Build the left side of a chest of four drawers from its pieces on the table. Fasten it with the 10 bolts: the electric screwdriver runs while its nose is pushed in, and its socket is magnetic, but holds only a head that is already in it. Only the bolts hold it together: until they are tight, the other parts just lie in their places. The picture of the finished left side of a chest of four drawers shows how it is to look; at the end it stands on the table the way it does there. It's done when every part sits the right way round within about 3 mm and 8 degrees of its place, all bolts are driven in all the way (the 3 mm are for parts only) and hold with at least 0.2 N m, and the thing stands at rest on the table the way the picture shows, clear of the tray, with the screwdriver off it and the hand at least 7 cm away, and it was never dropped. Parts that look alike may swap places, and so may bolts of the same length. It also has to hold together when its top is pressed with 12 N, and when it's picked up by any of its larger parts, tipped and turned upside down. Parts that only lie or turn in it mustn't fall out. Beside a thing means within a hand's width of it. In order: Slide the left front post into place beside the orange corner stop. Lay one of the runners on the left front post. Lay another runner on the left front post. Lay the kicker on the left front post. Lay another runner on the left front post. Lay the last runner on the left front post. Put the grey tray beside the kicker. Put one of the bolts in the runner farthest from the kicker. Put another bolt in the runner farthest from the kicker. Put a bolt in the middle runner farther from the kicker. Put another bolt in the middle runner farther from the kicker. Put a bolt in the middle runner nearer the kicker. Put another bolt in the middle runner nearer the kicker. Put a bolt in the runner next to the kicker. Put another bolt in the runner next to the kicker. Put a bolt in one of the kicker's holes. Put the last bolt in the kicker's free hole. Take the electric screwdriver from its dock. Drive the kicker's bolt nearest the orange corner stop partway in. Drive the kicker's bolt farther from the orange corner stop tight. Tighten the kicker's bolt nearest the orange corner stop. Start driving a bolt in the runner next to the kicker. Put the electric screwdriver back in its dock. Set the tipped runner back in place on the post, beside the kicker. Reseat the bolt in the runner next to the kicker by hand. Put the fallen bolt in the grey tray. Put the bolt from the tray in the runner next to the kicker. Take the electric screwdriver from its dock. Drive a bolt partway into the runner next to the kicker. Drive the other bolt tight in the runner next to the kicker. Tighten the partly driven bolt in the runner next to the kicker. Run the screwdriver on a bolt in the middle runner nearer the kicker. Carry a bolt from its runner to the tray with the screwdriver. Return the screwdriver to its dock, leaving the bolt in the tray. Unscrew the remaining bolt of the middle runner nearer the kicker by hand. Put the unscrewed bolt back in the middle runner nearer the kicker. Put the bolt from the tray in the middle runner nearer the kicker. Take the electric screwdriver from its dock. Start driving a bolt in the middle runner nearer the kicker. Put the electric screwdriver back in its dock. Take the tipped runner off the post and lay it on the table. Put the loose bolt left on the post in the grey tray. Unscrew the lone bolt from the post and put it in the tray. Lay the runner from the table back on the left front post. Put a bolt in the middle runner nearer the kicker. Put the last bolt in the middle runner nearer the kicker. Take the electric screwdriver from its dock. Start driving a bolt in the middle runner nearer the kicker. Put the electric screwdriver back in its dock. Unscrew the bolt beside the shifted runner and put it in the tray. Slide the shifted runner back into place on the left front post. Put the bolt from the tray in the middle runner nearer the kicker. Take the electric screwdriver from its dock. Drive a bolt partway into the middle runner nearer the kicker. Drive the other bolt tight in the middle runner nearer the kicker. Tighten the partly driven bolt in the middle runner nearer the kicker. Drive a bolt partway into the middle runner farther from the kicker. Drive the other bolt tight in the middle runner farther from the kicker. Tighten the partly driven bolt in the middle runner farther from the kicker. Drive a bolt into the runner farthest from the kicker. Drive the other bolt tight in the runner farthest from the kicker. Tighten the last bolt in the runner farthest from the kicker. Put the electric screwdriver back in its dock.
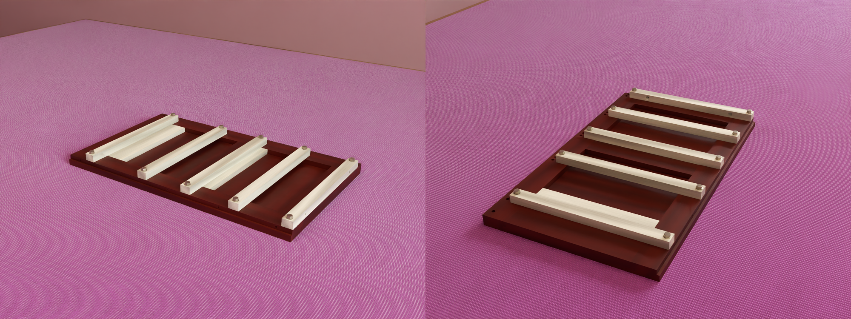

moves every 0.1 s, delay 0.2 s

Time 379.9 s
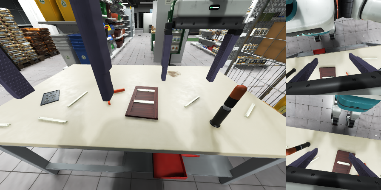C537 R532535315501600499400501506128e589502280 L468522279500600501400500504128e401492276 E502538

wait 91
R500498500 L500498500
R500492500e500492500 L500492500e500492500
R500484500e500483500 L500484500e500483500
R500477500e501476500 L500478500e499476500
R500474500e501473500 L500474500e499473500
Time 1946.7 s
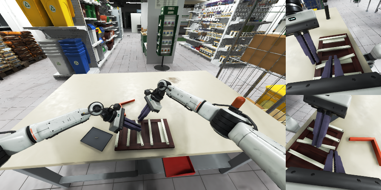C537 R495626350448584481468502595006e572567300 L496621332574567504507499400008e394569275 E496538

hold
hold
hold
hold
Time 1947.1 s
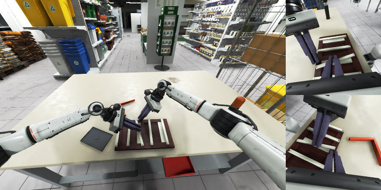C537 R495626350448584481468502595006e572567300 L496621332574567504507499400008e394569275 E496538

hold
hold
hold
hold
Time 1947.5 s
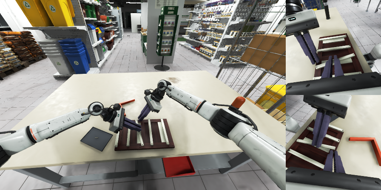C537 R495626350448584481468502595006e572567300 L496621332574567504507499400008e394569275 E496538

hold
hold
hold
hold
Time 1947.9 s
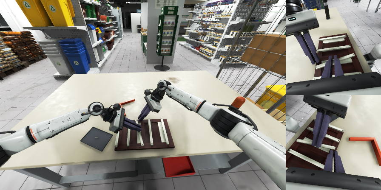C537 R495626350448584481468502595006e572567300 L496621332574567504507499400008e394569275 E496538

hold
hold
hold
hold
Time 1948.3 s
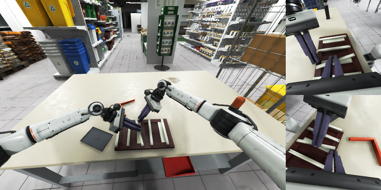C537 R495626350448584481468502595006e572567300 L496621332574567504507499400008e394569275 E496538

hold
hold
hold
hold
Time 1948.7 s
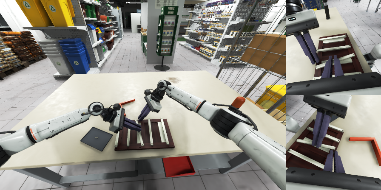C537 R495626350448584481468502595006e572567300 L496621332574567504507499400008e394569275 E496538

hold
hold
hold
hold
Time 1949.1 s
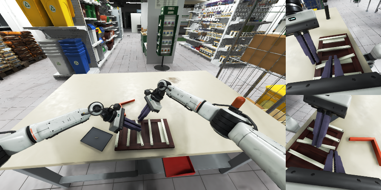C537 R495626350448584481468502595006e572567300 L496621332574567504507499400008e394569275 E496538

hold
hold
hold
hold
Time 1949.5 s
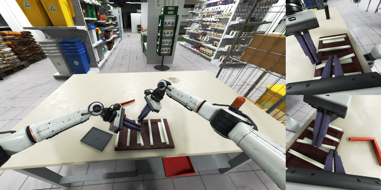C537 R495626350448584481468502595006e572567300 L496621332574567504507499400008e394569275 E496538

hold
hold
hold
hold
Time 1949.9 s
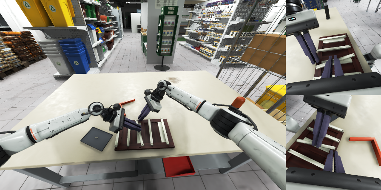C537 R495626350448584481468502595006e572567300 L496621332574567504507499400008e394569275 E496538

hold
hold
hold
hold
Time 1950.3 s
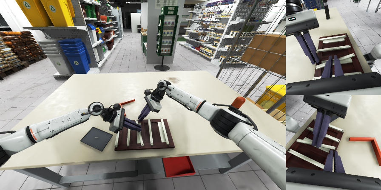C537 R495626350448584481468502595006e572567300 L496621332574567504507499400008e394569275 E496538

hold
hold
hold
hold
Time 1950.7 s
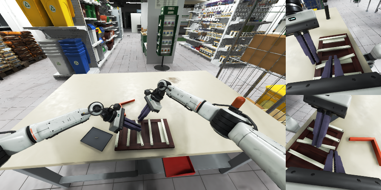C537 R495626350448584481468502595006e572567300 L496621332574567504507499400008e394569275 E496538

hold
hold
hold
hold
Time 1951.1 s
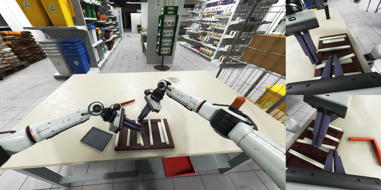C537 R495626350448584481468502595006e572567300 L496621332574567504507499400008e394569275 E496538

hold
hold
hold
hold
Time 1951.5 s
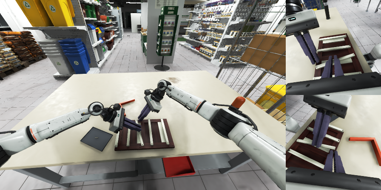C537 R495626350448584481468502595006e572567300 L496621332574567504507499400008e394569275 E496538

hold
hold
hold
hold
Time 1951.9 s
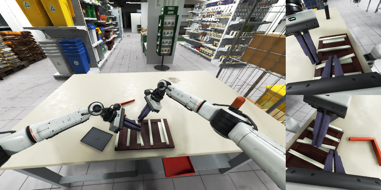C537 R495626350448584481468502595006e572567300 L496621332574567504507499400008e394569275 E496538

hold
R500500500500497500500
R500499500500493500500
R500499500500491500500
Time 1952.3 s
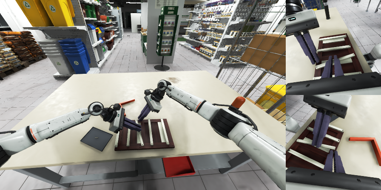C537 R495626350448584481468502595006e572567300 L496621332574567504507499400008e394569275 E496538

R500499500500491500500
R500499500500491500500
R500498500500491500500
R500497500500493500500
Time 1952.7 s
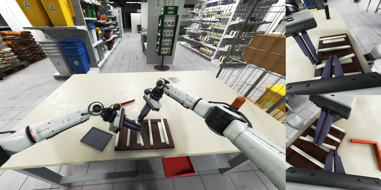C537 R495626350451583475457502590006e567565302 L496621332574567504507499400008e394569275 E496538

R500497500500494500500
hold
hold
hold
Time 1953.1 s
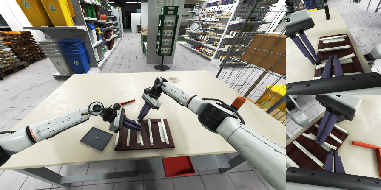C537 R496626350454584470447502585006e560562303 L496621332574567504507499400008e394569275 E496538

hold
hold
hold
hold
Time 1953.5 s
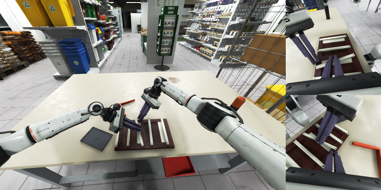C537 R495626350455584469446502584006e559562303 L496621332574567504507499400008e394569275 E496538

hold
hold
hold
hold
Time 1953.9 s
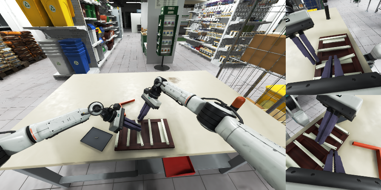C537 R495626350455584469446502584006e560562303 L496621332574567504507499400008e394569275 E496538

hold
hold
hold
hold
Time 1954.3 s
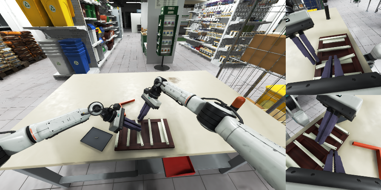C537 R495626350455584469446502584006e560562303 L496621332574567504507499400008e394569275 E496538

hold
hold
hold
hold
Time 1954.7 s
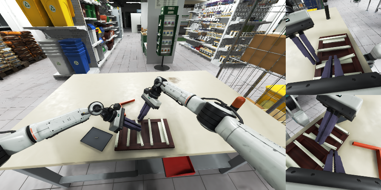C537 R495626350455584469446502584006e560562303 L496621332574567504507499400008e394569275 E496538

hold
hold
hold
hold
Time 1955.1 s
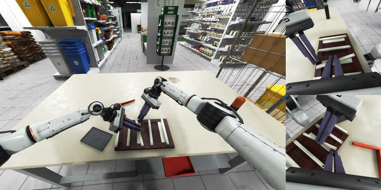C537 R495626350455584469446502584006e559562303 L496621332574567504507499400008e394569275 E496538

hold
hold
hold
hold
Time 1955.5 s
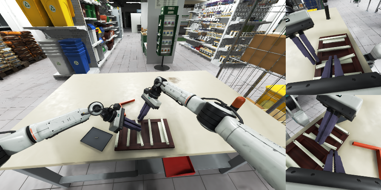C537 R495626350455584469446502584006e559562303 L496621332574567504507499400008e394569275 E496538

hold
hold
hold
hold
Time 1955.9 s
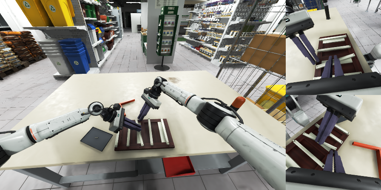C537 R495626350455584469446502584006e559562303 L496621332574567504507499400008e394569275 E496538

hold
hold
hold
hold
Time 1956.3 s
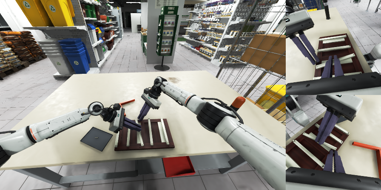C537 R495626350455584469446502584006e559562303 L496621332574567504507499400008e394569275 E496538

hold
hold
hold
hold
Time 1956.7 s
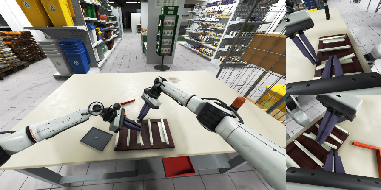C537 R495626350455584469446502584006e560562303 L496621332574567504507499400008e394569275 E496538

hold
hold
hold
hold
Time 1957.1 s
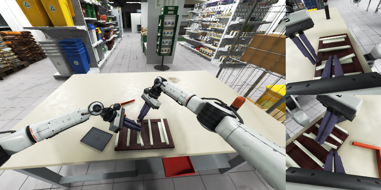C537 R495626350455584469446502584006e560562303 L496621332574567504507499400008e394569275 E496538

hold
hold
hold
hold
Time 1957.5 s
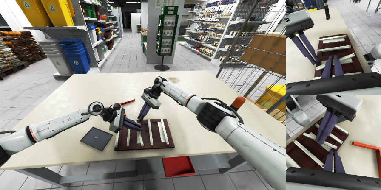C537 R495626350455584469446502584006e560562303 L496621332574567504507499400008e394569275 E496538

hold
hold
hold
hold
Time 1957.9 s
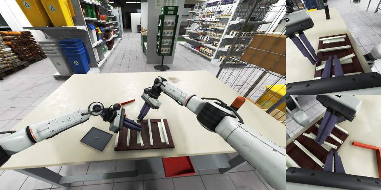C537 R495626350455584469446502584006e559562303 L496621332574567504507499400008e394569275 E496538

hold
hold
hold
hold
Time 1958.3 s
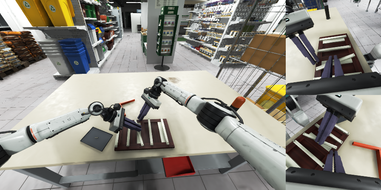C537 R495626350454584469446502584006e559562303 L496621332574567504507498400008e394569275 E496538

hold
hold
hold
hold
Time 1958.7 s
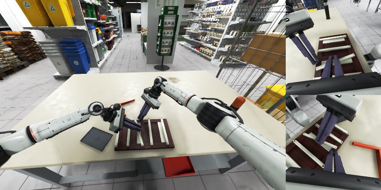C537 R495626350454584469446502584006e560562303 L496621332574567504507498400008e394569275 E496538

hold
hold
hold
hold
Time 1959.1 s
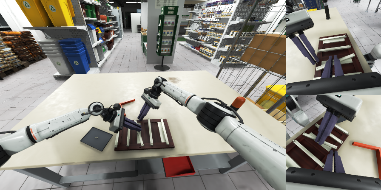C537 R495626350455584469446502584006e560562303 L496621332574567504507498400008e394569275 E496538

hold
hold
hold
hold
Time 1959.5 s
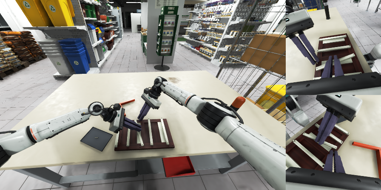C537 R495626350454584469446502584006e560562303 L496621332574567504507499400008e394569275 E496538

hold
hold
hold
hold
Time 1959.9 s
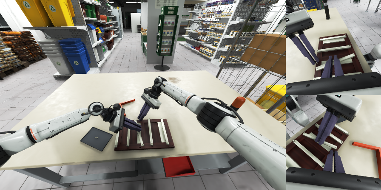C537 R495626350455584469446502584006e560562303 L496621332574567504507498400008e394569275 E496538

hold
hold
hold
hold
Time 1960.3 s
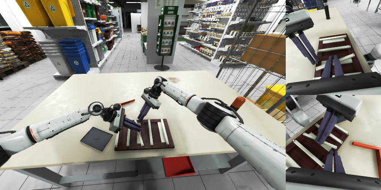C537 R495626350454584469446502584006e560561303 L496621332574567504507498400008e394569275 E496538

hold
hold
hold
hold
